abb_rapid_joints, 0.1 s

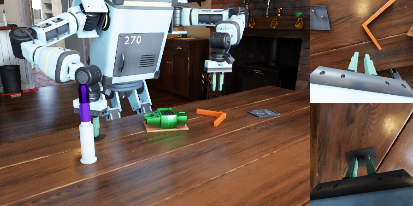R joints 66 69 -68 103 -111 73 90, 416 -409 17, 0 0 -100, 83 57 0, 24. L joints 112 38 -108 107 85 -73 -136, 462 172 115, 0 -1 -100, -43 -90 1, 19. Torso joints 447. Base. Camera 1346 -773 405, -79 54 -28, 57 82 0
T_ROB_R: MoveAbsJ [66.1,68.5,-68.3,103.1,-110.6,73.1,90.0], vmax, fine, tool0;
T_ROB_R: g_MoveTo 23.6;
T_ROB_L: MoveAbsJ [112.4,38.2,-108.3,106.8,85.0,-72.6,-136.3], vmax, fine, tool0;
T_ROB_L: g_MoveTo 19.0;
Set_torso [446.6];
Set_base [0.0,0.0,0.0];

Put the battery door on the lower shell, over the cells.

T_ROB_R: g_MoveTo 0.0;
Set_base [0.0,-0.2,0.0];
